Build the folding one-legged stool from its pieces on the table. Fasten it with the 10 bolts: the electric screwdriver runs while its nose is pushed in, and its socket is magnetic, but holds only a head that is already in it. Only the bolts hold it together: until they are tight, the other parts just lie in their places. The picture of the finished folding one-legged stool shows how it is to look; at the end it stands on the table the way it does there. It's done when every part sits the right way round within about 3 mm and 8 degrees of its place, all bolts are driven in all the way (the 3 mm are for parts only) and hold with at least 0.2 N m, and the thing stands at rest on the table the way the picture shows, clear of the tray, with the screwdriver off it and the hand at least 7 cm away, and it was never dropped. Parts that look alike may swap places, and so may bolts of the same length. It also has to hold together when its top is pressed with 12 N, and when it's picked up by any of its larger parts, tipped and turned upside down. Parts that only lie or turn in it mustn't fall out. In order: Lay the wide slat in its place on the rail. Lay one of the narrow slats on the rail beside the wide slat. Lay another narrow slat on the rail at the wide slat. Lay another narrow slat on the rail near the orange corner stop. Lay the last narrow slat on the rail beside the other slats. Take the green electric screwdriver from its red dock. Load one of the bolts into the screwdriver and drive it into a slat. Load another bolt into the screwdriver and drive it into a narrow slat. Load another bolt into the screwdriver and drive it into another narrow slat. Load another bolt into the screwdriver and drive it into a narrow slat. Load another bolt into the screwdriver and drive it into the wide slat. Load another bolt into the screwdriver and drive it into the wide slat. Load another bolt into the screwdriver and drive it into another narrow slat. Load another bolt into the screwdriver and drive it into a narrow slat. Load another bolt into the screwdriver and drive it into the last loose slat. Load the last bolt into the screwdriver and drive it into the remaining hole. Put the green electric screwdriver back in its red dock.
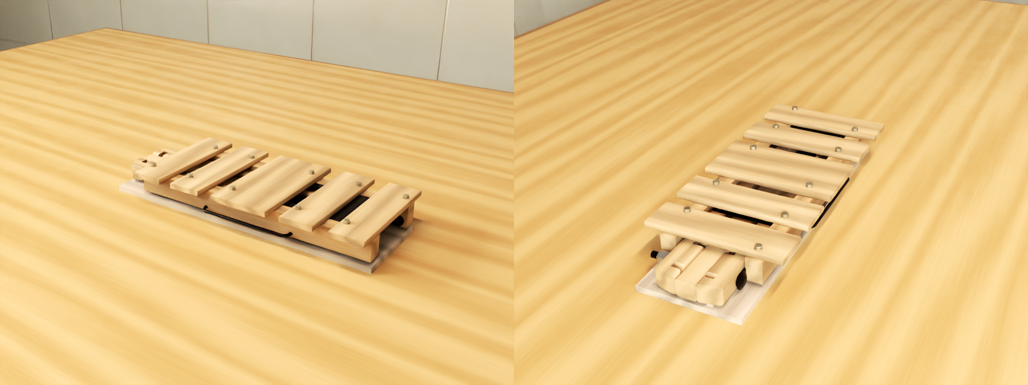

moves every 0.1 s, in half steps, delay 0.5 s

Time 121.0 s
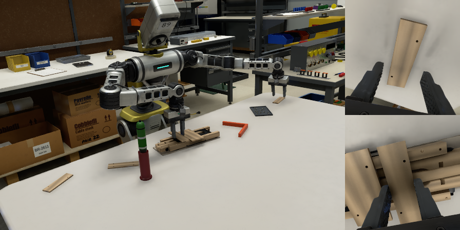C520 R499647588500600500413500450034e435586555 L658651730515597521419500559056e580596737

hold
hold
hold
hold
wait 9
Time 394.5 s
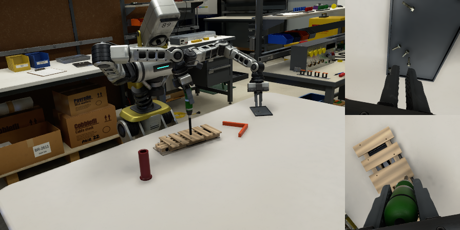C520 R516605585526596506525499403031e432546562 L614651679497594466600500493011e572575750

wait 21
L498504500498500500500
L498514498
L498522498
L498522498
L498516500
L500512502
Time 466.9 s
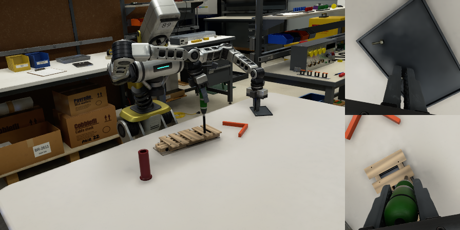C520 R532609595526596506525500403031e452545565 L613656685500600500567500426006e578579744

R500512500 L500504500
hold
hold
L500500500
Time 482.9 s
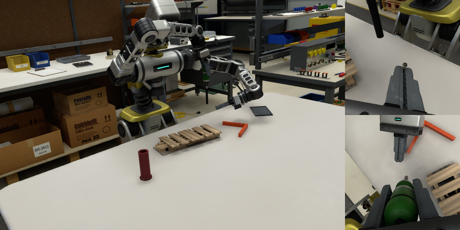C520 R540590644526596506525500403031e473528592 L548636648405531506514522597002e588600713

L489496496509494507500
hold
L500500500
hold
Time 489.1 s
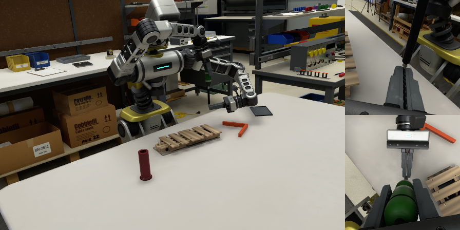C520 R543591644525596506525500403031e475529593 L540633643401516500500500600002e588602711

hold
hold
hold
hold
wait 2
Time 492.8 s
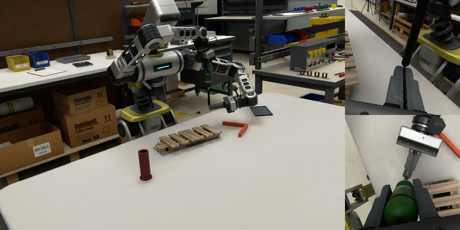C520 R543591645521597515561500420031e478536588 L540634643401516500500500600002e588602711

R498498502500460498500
R496498503500460498500
R498498502500462500500
R498498500500462500500e511512502
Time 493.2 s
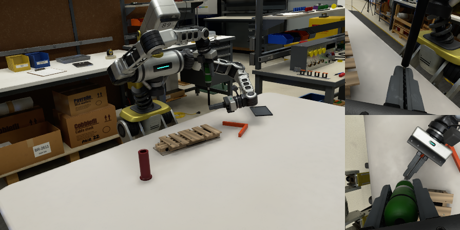C520 R542592645515597521581500441031e480541586 L540633643401516500500500600002e588602711

R496498501502460500500
R494498501500460498500
R496498501500464500500
hold
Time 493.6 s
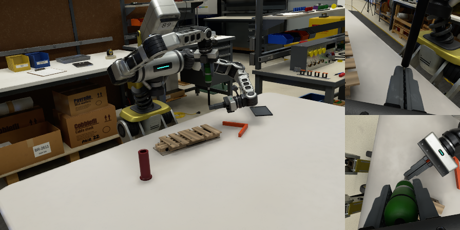C520 R542592646509597524594500467031e483545585 L540633643401516500500500600002e588602711

R502500500502504500500
R500500500500508500500
R500500500500502500500
R500500500500498500500
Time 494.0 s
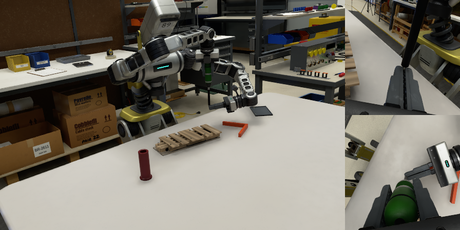C520 R541592646502597525600499495031e485548586 L540633643401516500501500600001e588602711

hold
hold
hold
hold
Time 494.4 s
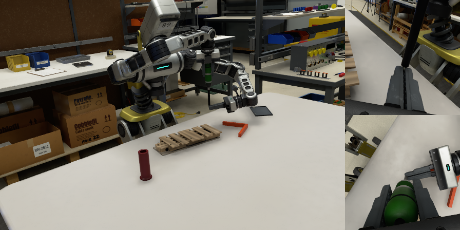C520 R541592646502597526600500494031e485548586 L540633643401516500500500600001e588602711

hold
hold
hold
hold
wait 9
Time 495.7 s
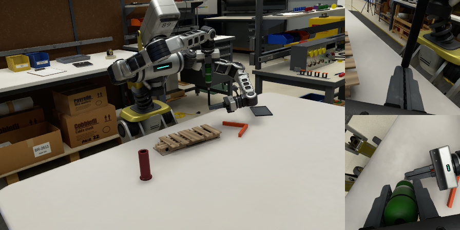C520 R541592646502597526600500494031e485548586 L540633643401516500501500600001e588602711

hold
hold
hold
hold
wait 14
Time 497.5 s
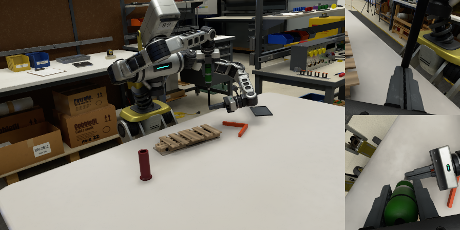C520 R541592646502597526600500494031e485548586 L540633643401516500501500600001e588602711

hold
hold
hold
hold
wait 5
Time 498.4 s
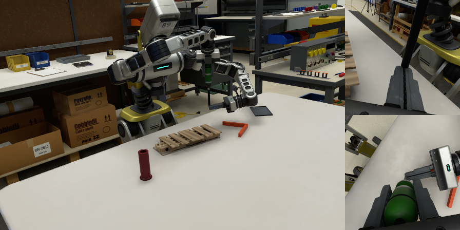C520 R541592646502597526600500494031e485548586 L540633643401516500501500600001e588602711

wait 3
L500500500500500500515
L500500500500500500513
hold
hold
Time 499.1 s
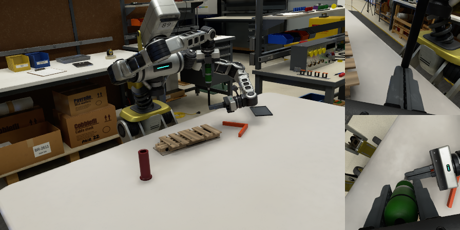C520 R541592646502597526600500494031e485548586 L540633643401516500501500600001e588602711

R500496498 L504500499
R496484490 L522502500498502498500
R491472481 L541502503493504497500
R479484459 L544504509485508493500
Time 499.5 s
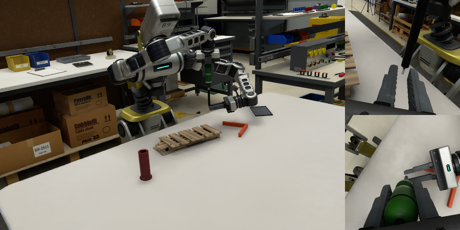C520 R541592646502597526600500494031e485548586 L540633643401516500501500600014e588602711

R465508437 L537506516476512490500
R460528424 L528506520470516489500
R460534422 L522506523467516487500
R462536423e444522449 L520506521467516487500
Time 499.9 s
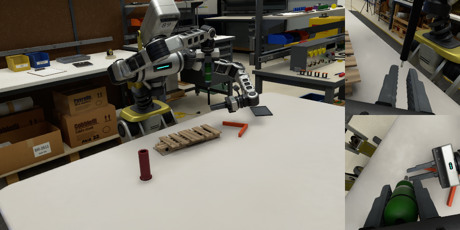C520 R540589644502597526600499494031e484547585 L545634644401517501502502600014e588602710

R463536427 L518506521469516487500
R467536439 L518506521469516487500
R473534452 L518506521469516487500
R485530470 L520506521468516489500
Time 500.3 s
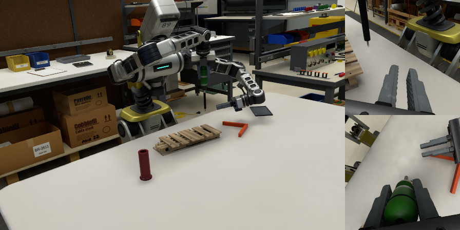C520 R531594627502597526600499494031e473551573 L552635648404527507514525596014e588601711

R494526487 L522506521468516489500
R497516496 L520508521469516487500
L520506519469516487500
R500498500 L519506517467516487500
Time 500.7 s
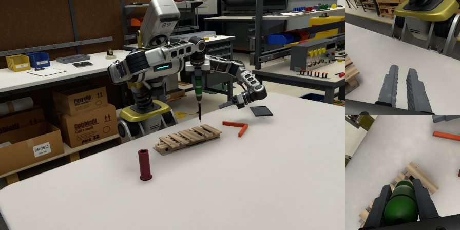C520 R525602615502597526600499494031e463557564 L556636652408538511528544585014e588599714

L521506519467516487500
L521506519469516487500
L521504519470516489500
L521504519470514489500
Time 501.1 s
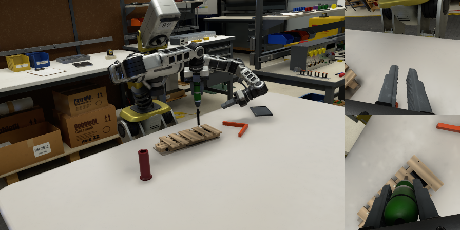C520 R524605614502597526600500494031e462559563 L560638656413547511540558571014e588597718

L520506519467514487500
L519506517467516487500
L521504517469516487500
L521504519469516487500
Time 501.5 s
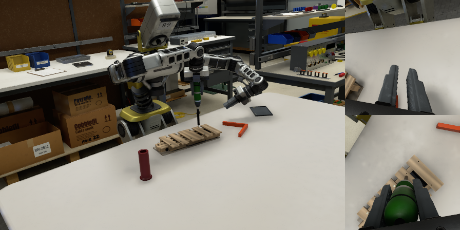C520 R525605614502597526600500494031e462559563 L565639660419558508554569548014e587594722

L521504519469518487500
L521504517470520489500
L521504517472520489500
L522504521474522488500
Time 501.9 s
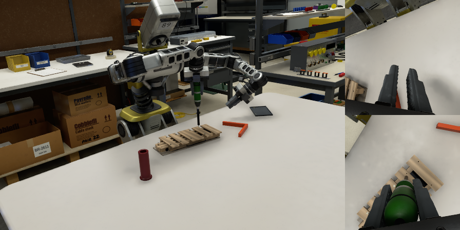C520 R525605614502597526600500494031e462559563 L569640664425566503564572527014e585591729

L522502521474524488500
L524502520476526488500
L522504521478526490500
L522504521480528489500
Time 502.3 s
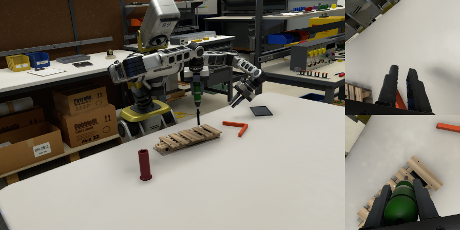C520 R525605614502597526600500494031e462559563 L574641668432573497573568498014e583588734

L522502521482530489500
L522502521484532489500
L522504521486532488500
L522506523488534488500
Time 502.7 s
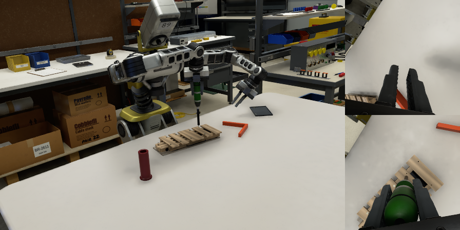C520 R525605614502597526600500494031e462559563 L579642672437578496575560473014e582585737

L520506523488534488500
L520504523488534488500
L522502523490534488500
L524504520490534488500
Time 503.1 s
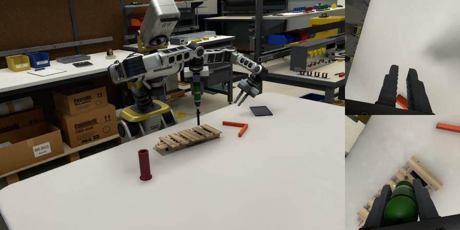C520 R525605614502597526600500494031e462559563 L584642677444583501571549449014e581583739

L523504518490534488500
L522502521490534488500
L522502521490532488500
L522504521490532490500
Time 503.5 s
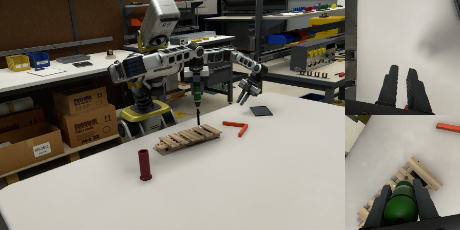C520 R525605614502597526600500494031e462559563 L588643682452588507559538428014e580582740

L522504521490534490500
L522504521490534488500
L521504519490534488500
L523502518490534488500
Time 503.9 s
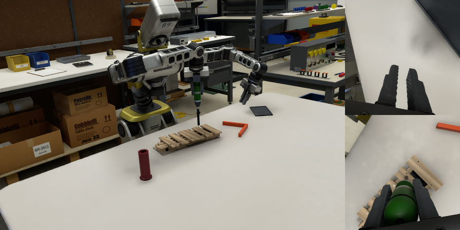C520 R525605614502597526600500494031e462559563 L593644686462592510542527413014e579580742

L523502518490534488500
L522504521490534488500
L521504519490534488496e483488519
Re498496500 L521502517490534488500
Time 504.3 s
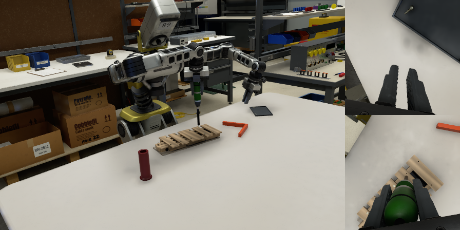C520 R525605614502597526600500494031e462559563 L598645690473596511520517404014e577577745

L523500516490534488500
L523502518490534488500e483484517
L523506518490532490500
L523506516488532490500
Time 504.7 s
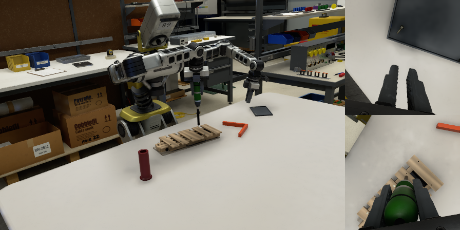C520 R524606614502597526600500494031e462559563 L603646694485598509496509400010e574574748

L519512515490530490500
L512524510492520491500
L507534505497510496500
L504524501
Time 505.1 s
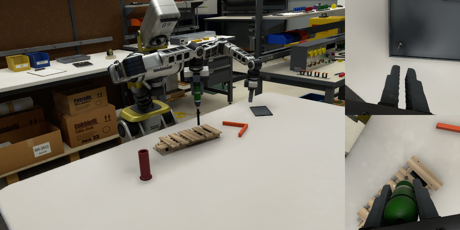C520 R525605614502597526600500494031e462558563 L607646697494600505475503403010e571571751

hold
hold
hold
hold
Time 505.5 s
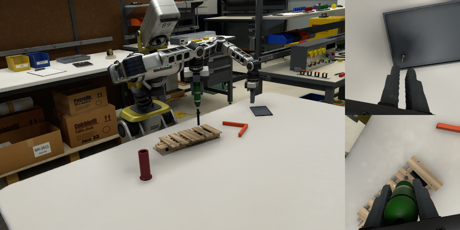C520 R525605614502597526600500494031e462558563 L610652700499600500460500408010e569569753

hold
hold
hold
hold
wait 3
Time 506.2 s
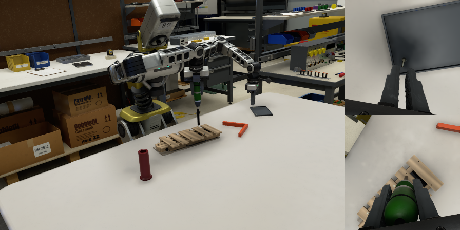C520 R525605614502597526600500494031e462558563 L610652699500600500460500408010e570569752

hold
hold
hold
hold
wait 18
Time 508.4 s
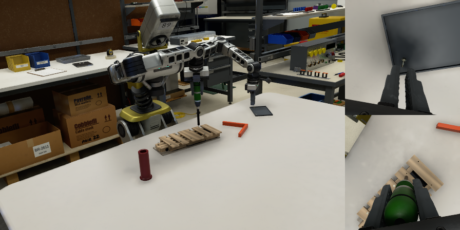C520 R525605614502597526600500494031e462558563 L610652699500600500460500408010e570569752

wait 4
R501500504 L504502499
R501500508 L511504496
R504502511 L517508493
R504500510 L519510493
R503500506 L517512493
R501502504 L511512496
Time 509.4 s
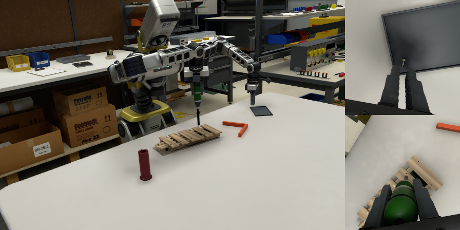C520 R525606615502597526600500494031e462558563 L611652699500600500460500408010e570570752

R500504502 L506512499
R500504500 L502512498
R502502498 L502510498
R501500496 L502510500
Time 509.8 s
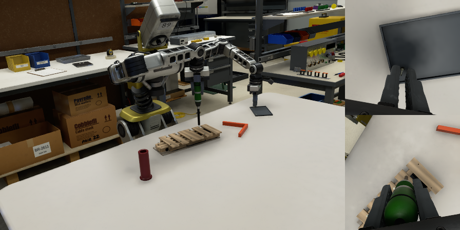C520 R525606616502597526600500494031e463558564 L614654698499600500460500408010e572572750

R502498500 L500508502
R503498504
R499498504 L498502500
R494500501 L498502500500500500490
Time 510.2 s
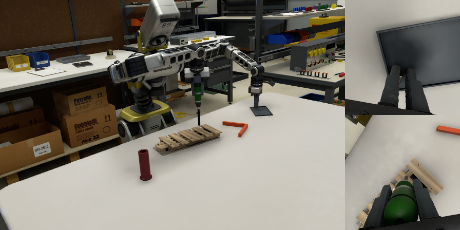C520 R525607616502597526600500494031e463559564 L615657697499600500460500408010e573573749

R497500496
R503500493
R506498497
R503498506
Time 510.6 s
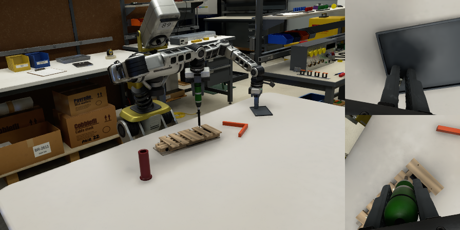C520 R525607617502597525600500494031e464559564 L615657698500600500460500408010e574574749

R501500506
R500502500
hold
hold
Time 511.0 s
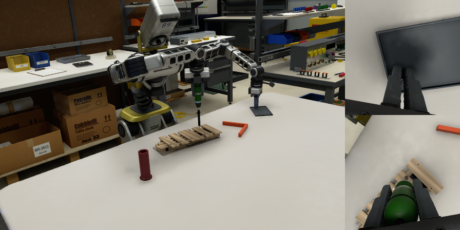C520 R526607616502597526600500494031e463559564 L615657698500600500460500408006e573573749

R500498500
hold
hold
R500498500
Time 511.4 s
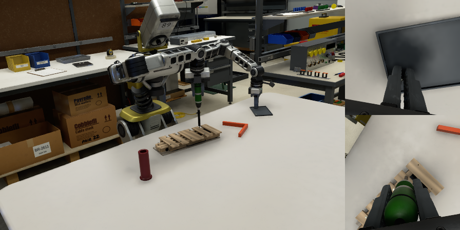C520 R526608616502597526600500494031e464559564 L615657698500600500460500408006e573573749

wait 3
L500500500
R500504500 L502492498
R500510500 L505484493
R500512500 L511488484
R500512500 L515500479
R500514500 L511512484
R500514500 L505514493
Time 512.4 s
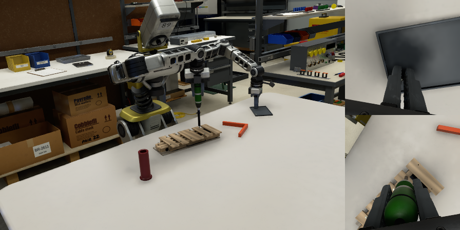C520 R525608616502597526600500494031e463560564 L615657697500600500460500408006e573573749

L500510500
hold
hold
hold
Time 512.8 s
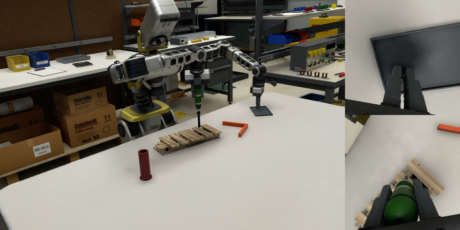C520 R525610616502597526600500494031e464560564 L617657694499600500460500408006e576576747

hold
R500510502
hold
hold
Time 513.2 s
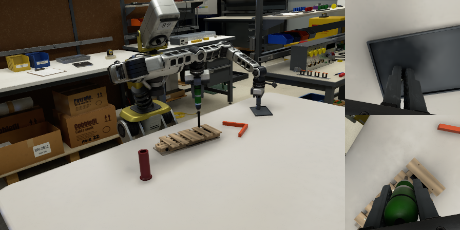C520 R525610616502597526600500494031e464561564 L617657694500600500460500408006e576576747

R500510500
hold
hold
hold
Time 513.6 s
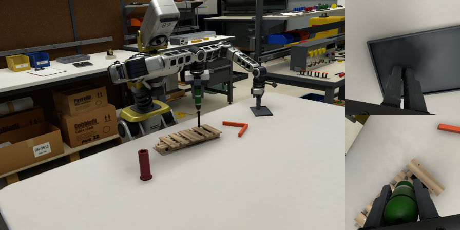C520 R525610616502597525600500494031e464561564 L617657694500600500460500408006e576576747

hold
hold
R500510500
hold
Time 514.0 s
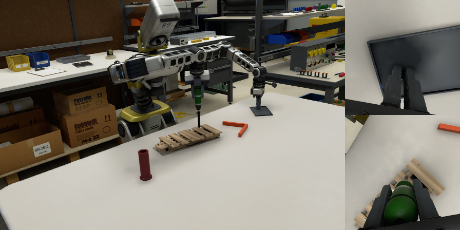C520 R525610616502597525600500494031e464561564 L617657694500600500460500408006e576576747

hold
hold
R500510500
hold
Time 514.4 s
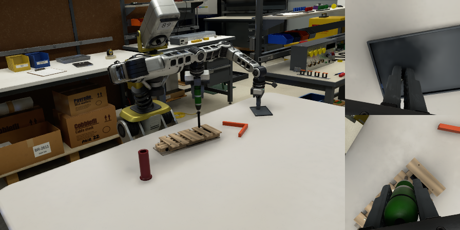C520 R525610616502597525600500494031e464561563 L617657694500600500460500408006e576576747

R500510500
hold
R500510500
hold
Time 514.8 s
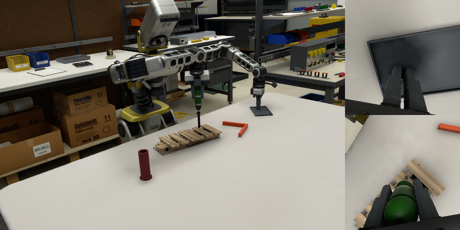C520 R525611616502597525600500494031e464561563 L617657694500600500460500408006e576576747

R500510500
hold
R500510500
hold
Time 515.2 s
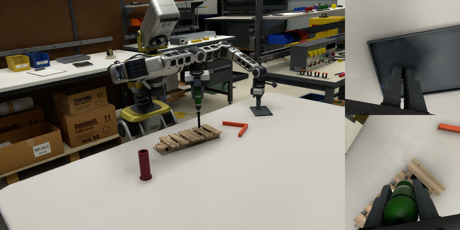C520 R525611616502597525600499494031e463561563 L617657694500600500460500408006e576576747

R500510500
hold
R500510500
hold
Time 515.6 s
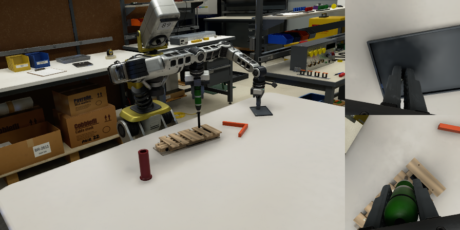C520 R525611616502597525600500494031e463561563 L617657694500600500460500408006e576576747

hold
R500510500
hold
hold
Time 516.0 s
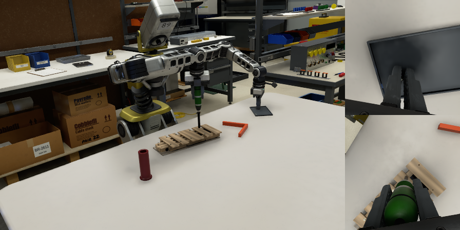C520 R525611616502597526600500494031e463561563 L617657694500600500460500408006e576576747

hold
hold
hold
hold
